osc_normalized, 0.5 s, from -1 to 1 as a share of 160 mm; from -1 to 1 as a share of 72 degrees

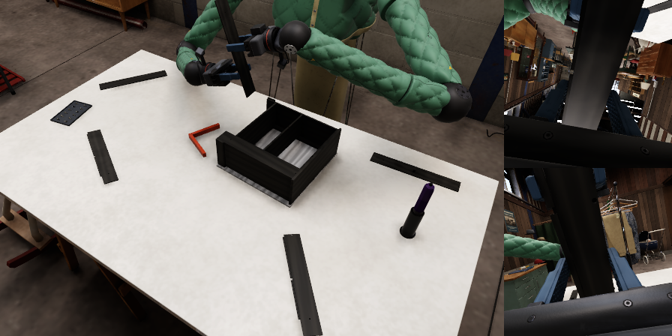R 625 14 1091, 1 94 34, 100 -1 0, 53. L 625 -2 1183, 1 -94 -34, 100 1 1, 53. Base. Camera 1524 628 1758, -59 -38 -71, -54 84 0

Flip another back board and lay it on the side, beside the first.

[-0.003, -0.002, -0.001, 0.000, 0.000, 0.000, -0.24, 0.000, 0.000, 0.000, 0.000, 0.000, 0.000, 0.21, 0.000, 0.000, 0.000]
